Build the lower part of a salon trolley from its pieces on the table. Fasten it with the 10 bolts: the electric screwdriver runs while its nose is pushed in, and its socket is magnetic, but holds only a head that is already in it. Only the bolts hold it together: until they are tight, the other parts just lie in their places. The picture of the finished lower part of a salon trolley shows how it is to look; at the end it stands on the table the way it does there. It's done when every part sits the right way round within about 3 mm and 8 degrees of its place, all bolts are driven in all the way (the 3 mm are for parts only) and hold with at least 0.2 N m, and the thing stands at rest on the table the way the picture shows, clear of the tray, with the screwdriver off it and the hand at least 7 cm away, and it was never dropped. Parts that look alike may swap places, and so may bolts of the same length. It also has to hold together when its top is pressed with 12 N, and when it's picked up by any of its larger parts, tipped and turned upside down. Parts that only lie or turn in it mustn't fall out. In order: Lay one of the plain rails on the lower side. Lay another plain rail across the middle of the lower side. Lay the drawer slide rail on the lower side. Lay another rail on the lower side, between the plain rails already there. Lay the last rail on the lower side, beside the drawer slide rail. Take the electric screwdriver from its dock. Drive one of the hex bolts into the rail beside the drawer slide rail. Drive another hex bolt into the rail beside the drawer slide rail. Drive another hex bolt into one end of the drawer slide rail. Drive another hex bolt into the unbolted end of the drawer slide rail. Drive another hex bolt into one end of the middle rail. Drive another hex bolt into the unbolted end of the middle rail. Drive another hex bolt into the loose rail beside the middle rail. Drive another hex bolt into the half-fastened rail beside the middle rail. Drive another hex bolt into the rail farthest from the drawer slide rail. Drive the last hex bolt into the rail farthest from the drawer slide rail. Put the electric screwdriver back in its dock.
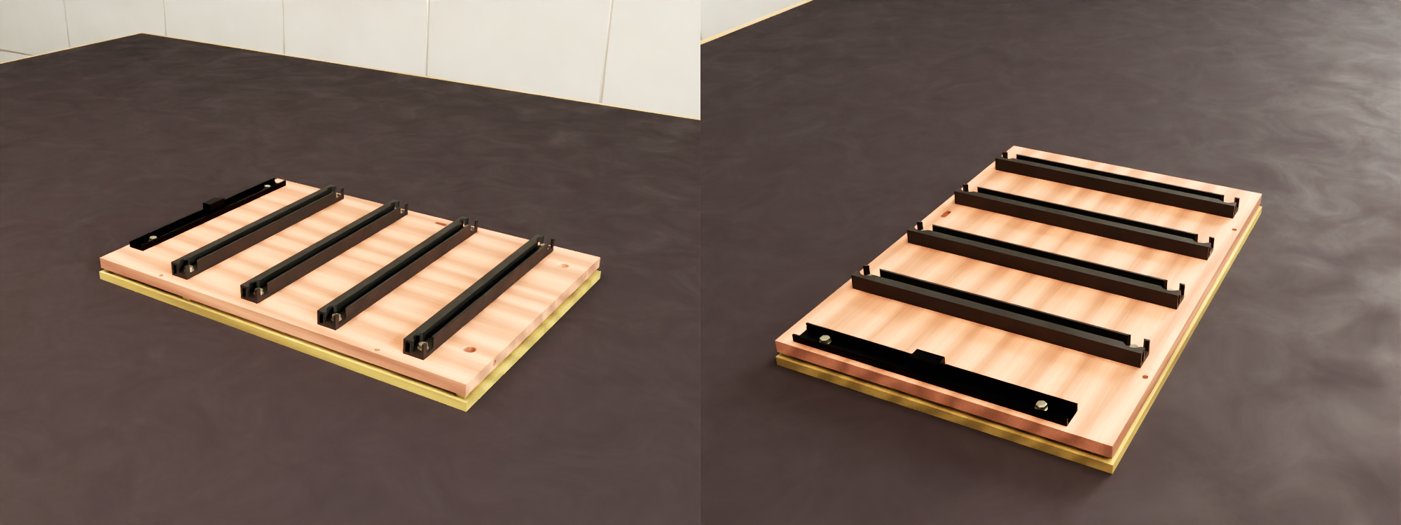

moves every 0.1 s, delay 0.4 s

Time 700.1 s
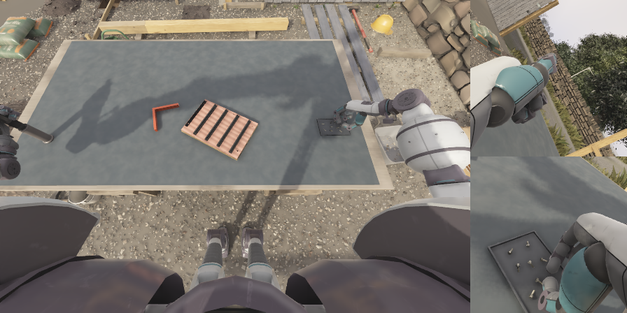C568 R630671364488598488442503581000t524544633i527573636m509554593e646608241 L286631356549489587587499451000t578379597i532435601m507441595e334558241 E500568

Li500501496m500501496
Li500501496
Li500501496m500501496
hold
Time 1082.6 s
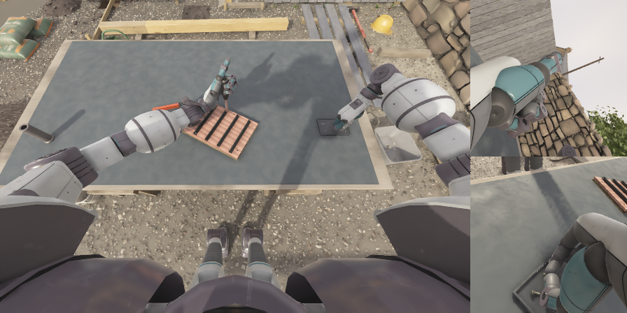C568 R630673358510598485409503460000t524549632i528565635m509556578e646590276 L508622378593468484485508401000t585382598i532454583m507458572e381610283 E500568

hold
hold
hold
hold
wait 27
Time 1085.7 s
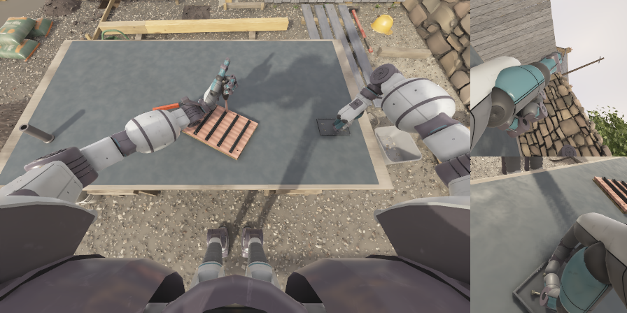C568 R630673358510598485409503460000t524549632i528565635m509556578e646590276 L508622378593468484485508401000t585382598i532454583m507458572e381610283 E500568

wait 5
R500497500 L500498500
R500494500 L500497500
R499488500499501500500 L500493500
R496484500498502500500 L500490499
R490482500496505501500 L501487499
R484483499493508502500 L501486500
R478486499490511502500t501503499 L502484498500501500500
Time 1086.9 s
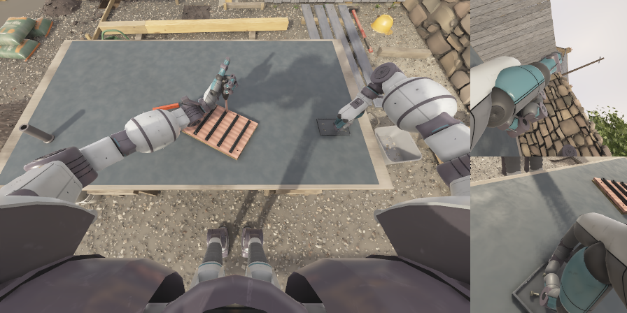C568 R629671358510598484408502460000t524549632i528565635m509556578e646590276 L508621378593468484485508401000t585382598i532454583m507458572e381610283 E500568

R474489500488513502500 L503483496499501499500
R472492500487514502500 L505482494499501499500
R472492501487514503500e491505508 L507480493499502498500
R473491501487514503500 L508479492499502498500
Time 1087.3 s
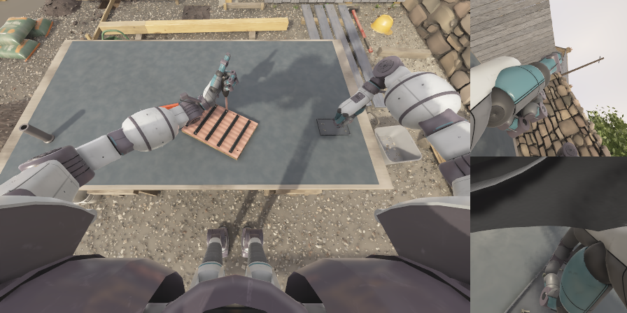C568 R624664358507597477405499468000t524549632i528565635m509556578e647589276 L508616378593468483485508401000t585382598i532454583m507458572e380609283 E500568

R473491500487514503500 L508480492499502498500
R473493498487514503500 L508481492499502498500
R473492497487514502500 L507479493499503497500
R472493498487514502500 L508479492499503497500
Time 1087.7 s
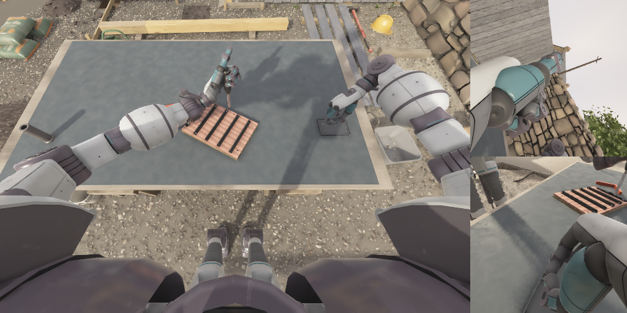C568 R611659357496590456401491492000t524549633i528565635m509556578e642592280 L511607375592465482483506402000t585382598i532454583m507458572e378607283 E500568

R472493499487514503500 L509481491499502498500
R472492499488515503500 L509481491499502498500
R473493497488515503500 L508480492499502498500
R473494497487514503500e502506490 L507479492499502497500
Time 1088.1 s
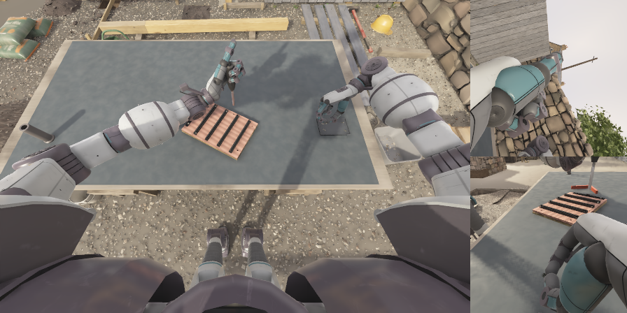C568 R598656356483580442402489514000t524549633i528565635m509556578e640596280 L514599371589460479479505402000t585382598i532454583m507458572e378607284 E500568

R473494497487514503500 L508480492499502498500
R473494498488515503500 L509480492499502498500
R472494498488515503500 L509478492499502497500
R472495496487515502500 L509480492499503498500
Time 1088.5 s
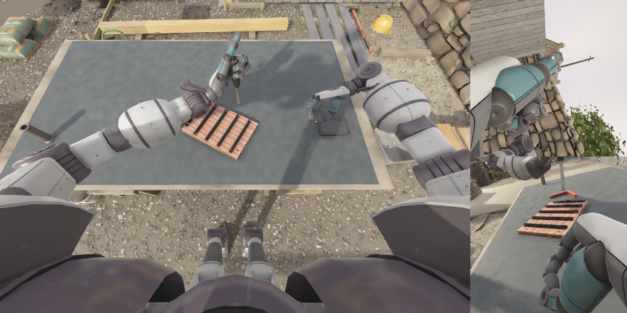C568 R587652355469569434406490534000t524549633i528565635m509556578e639599277 L517591368587457477477504403000t585382598i532454583m507458572e378607284 E500568

R473496495487514502500 L508480492499503498500
R473495496488515503500 L507479492499502497500
R472496497488515503500 L507481492499502497500
R472496496488515503500e505503481 L507481491499502498500
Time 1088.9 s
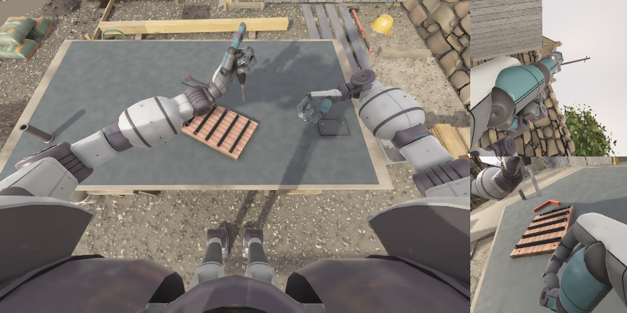C568 R574649354453554430416496554000t524549633i528565635m509556578e640601272 L521583364585453476474503403000t585382598i532454583m507458572e379607285 E500568

R472495495488515503500 L508481491499502498500
R473496495487515502500 L508480491499502498500
R473497495487515502500 L509480493499502498500
R473497495488515503500 L509479494499502497500
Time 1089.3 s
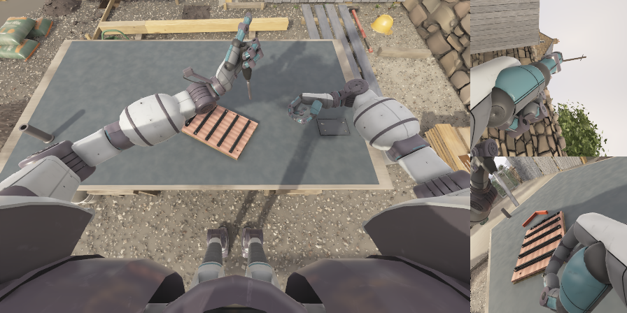C568 R560646352436538434430507571000t524549633i528565635m509556578e641604264 L524573361581448473471503404000t585382598i532454583m507458572e381607286 E500568

R472498494488515503500 L509480493499502497500
R475498494488514502500 L508483492499502498500
R478497494490512502500 L506485492499502498500
R484498495493509501500 L504488494
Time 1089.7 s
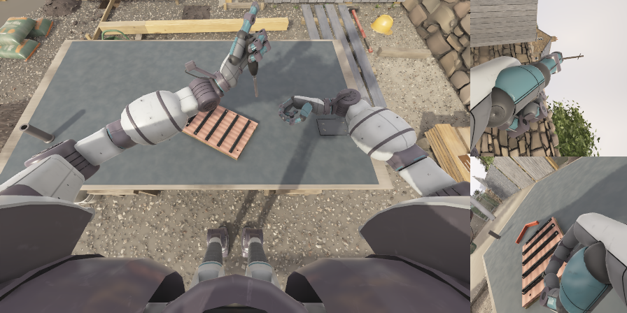C568 R548644351421524443446519582000t524549633i528565635m509556578e643606256 L528565358578444472468503405000t585382598i532454583m507458572e384608288 E500568

R489500497496505501500t500503498 L503493497
R495499499498503500500 L501496499500500500500
R498500500
hold
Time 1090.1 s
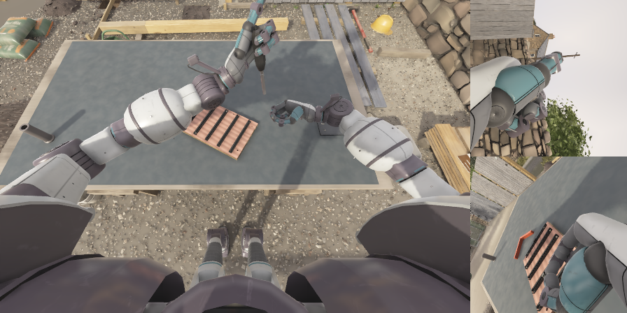C568 R538643349412514454460531586000t524549633i528565635m509556578e645606250 L531558355576442471465502406000t585382598i532454583m507458572e386610289 E500568

hold
hold
hold
hold
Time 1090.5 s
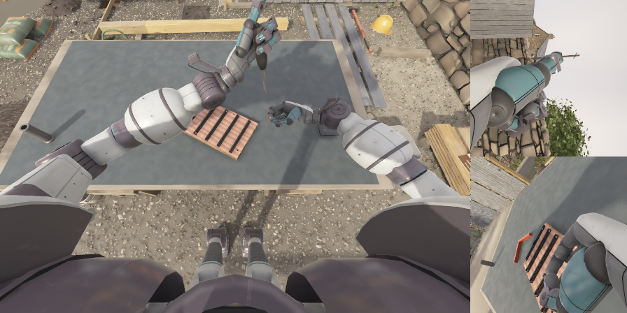C568 R537642349411513456462533587000t524549633i528565635m509556578e645606249 L531558354576441471465502406000t585382598i532454583m507458572e386610289 E500568

hold
hold
R500500500 L501499499
hold
hold
hold
hold
hold
hold
hold
hold
hold
hold
hold
hold
hold
hold
hold
hold
hold
hold
hold
hold
Ri500498499
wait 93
L500501500
L502506499
L505512497500501500500
L508522496e507509497
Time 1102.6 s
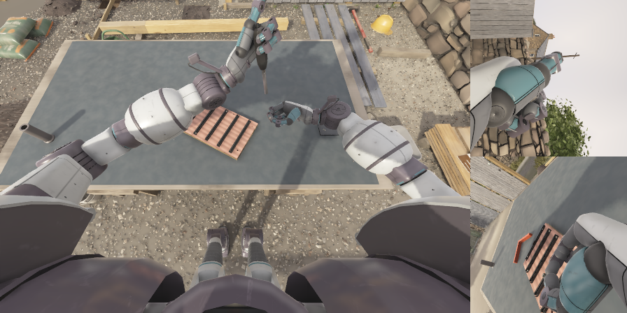C568 R537642349411513456462533587000t524549633i528565635m509556578e645606249 L531557354576441471465502406000t585382598i532454583m507458572e387610289 E500568

L510530496
L510536495
L509535495500501500500
L509533495
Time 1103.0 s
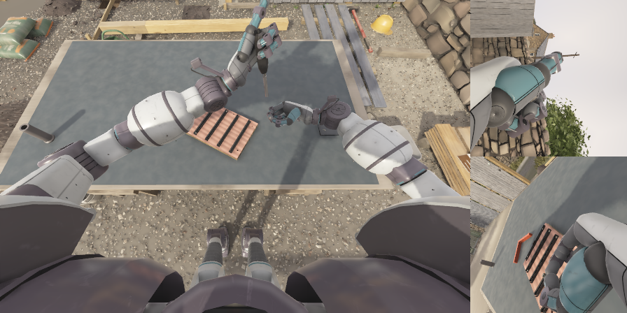C568 R537642349411513456462533587000t524549633i528565635m509556578e645606249 L533563353575441470465502406000t585382598i532454583m507458572e388612288 E500568

L508527495
L506519496
L504513497500500501500
L502507499
